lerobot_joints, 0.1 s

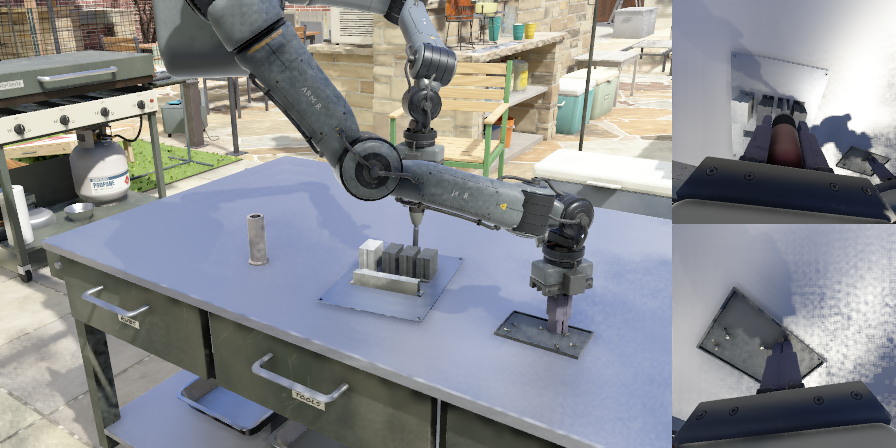R joints 30 -1 -12 47 -10 -76 94, 578 -182 16, 2 -5 -100, 96 29 0, 2. L joints 81 28 -113 112 -65 -15 57, 354 101 157, -3 -5 -100, 91 -42 0, 34. Torso joints 531. Base. Camera 212 -1180 601, -2 93 -36, 100 1 -3
{"right_j1.pos": 30.2, "right_j2.pos": -0.5, "right_j3.pos": -11.7, "right_j4.pos": 47.3, "right_j5.pos": -10.0, "right_j6.pos": -76.4, "right_j7.pos": 93.5, "right_grip.pos": 2, "left_j1.pos": 81.0, "left_j2.pos": 27.6, "left_j3.pos": -112.8, "left_j4.pos": 111.6, "left_j5.pos": -64.7, "left_j6.pos": -15.1, "left_j7.pos": 56.7, "left_grip.pos": 36, "t1.pos": 530.9, "forward.pos": 0.0, "left.pos": 0.0, "turn_left.pos": 0.0}

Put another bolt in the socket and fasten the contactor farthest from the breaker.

{"right_j1.pos": 30.1, "right_j2.pos": -0.5, "right_j3.pos": -11.7, "right_j4.pos": 47.4, "right_j5.pos": -10.0, "right_j6.pos": -76.5, "right_j7.pos": 93.6, "right_grip.pos": 0, "left_j1.pos": 80.8, "left_j2.pos": 27.4, "left_j3.pos": -113.0, "left_j4.pos": 111.5, "left_j5.pos": -64.6, "left_j6.pos": -15.8, "left_j7.pos": 56.8, "left_grip.pos": 11, "t1.pos": 530.6, "forward.pos": 0.0, "left.pos": 0.1, "turn_left.pos": 0.0}
